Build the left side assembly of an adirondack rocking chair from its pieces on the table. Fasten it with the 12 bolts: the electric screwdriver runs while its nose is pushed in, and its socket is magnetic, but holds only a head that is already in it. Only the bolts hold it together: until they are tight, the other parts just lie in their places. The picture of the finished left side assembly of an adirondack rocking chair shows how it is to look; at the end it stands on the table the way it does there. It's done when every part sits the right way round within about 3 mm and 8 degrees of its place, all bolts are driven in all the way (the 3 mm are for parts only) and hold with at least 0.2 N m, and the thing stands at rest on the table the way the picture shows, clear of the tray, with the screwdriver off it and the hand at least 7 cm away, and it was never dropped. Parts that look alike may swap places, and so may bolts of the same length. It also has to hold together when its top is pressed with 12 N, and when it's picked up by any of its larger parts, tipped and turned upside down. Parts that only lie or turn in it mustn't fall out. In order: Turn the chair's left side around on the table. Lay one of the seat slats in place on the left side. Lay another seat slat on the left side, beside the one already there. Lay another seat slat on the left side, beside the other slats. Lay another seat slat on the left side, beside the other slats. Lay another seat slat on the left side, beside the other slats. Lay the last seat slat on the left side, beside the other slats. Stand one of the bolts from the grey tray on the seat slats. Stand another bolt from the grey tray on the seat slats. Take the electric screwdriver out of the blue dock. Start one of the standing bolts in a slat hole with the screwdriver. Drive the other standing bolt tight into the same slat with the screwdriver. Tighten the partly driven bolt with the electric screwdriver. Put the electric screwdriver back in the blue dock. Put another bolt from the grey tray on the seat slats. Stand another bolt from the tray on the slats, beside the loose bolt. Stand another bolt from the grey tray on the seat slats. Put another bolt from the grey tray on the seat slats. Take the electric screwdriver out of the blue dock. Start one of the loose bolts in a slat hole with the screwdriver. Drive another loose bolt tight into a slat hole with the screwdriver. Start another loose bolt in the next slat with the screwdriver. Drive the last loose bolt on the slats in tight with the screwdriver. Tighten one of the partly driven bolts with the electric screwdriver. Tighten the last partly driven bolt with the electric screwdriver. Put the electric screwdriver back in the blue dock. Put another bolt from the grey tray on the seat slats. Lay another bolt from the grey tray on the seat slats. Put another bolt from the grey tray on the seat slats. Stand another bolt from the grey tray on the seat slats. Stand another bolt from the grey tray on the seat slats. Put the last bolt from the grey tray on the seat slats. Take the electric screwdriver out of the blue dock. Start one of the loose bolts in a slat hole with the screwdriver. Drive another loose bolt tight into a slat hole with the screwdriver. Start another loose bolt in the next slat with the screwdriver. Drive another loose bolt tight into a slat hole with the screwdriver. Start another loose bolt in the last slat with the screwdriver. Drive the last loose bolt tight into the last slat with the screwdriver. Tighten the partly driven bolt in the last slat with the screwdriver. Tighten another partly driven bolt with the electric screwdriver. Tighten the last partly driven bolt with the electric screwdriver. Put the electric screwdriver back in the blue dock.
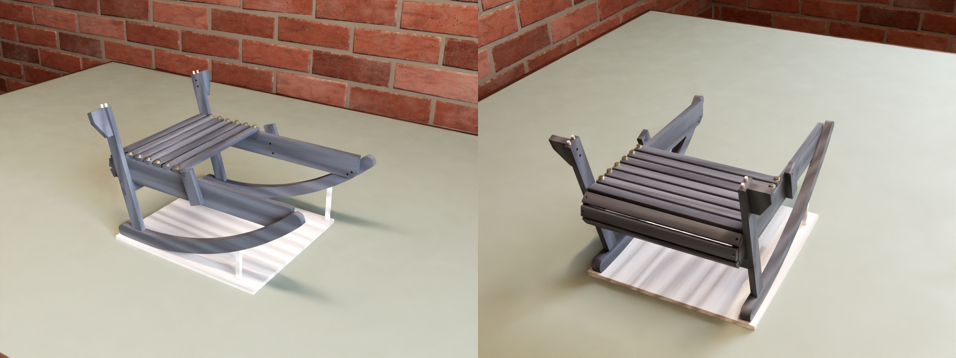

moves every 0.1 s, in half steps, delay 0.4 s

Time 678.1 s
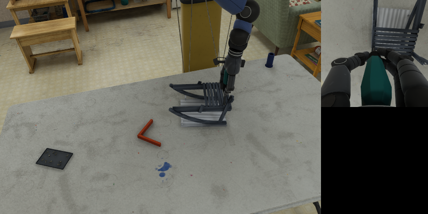C542 R561701504489599501502500600018t500476676i515516677m485518677e504570577

hold
hold
hold
hold
